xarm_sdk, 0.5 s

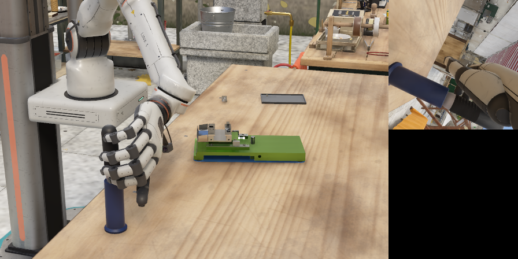R 416 -720 899, -68 -69 -26, 71 -70 0, 0, tips 91 136 113, 33 114 149, 6 119 158, -19 111 150, -45 97 129. Base. Camera 955 -1794 1415, -28 90 -34, 96 29 0
arm.set_servo_cartesian([416.5, -720.0, 899.4, 179.9, 75.1, 45.2])
arm.set_gripper_position(0)
arm.move_thumb(91.0, 136.2, 113.4)
arm.move_index(32.8, 114.1, 148.7)
arm.move_middle(6.5, 119.2, 158.0)
arm.move_ring(-18.6, 111.4, 150.2)
arm.move_little(-44.9, 97.2, 128.8)
base.move(0.0, 0.0, 0.0)

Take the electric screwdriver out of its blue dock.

arm.set_servo_cartesian([389.3, -714.2, 897.0, 179.9, 75.1, 45.2])
arm.move_thumb(91.0, 136.2, 113.5)
arm.move_index(33.2, 113.8, 148.6)
arm.move_middle(6.5, 119.3, 158.1)
arm.move_ring(-18.6, 111.5, 150.2)
arm.move_little(-44.9, 97.2, 128.9)
base.move(0.0, -0.1, 0.0)
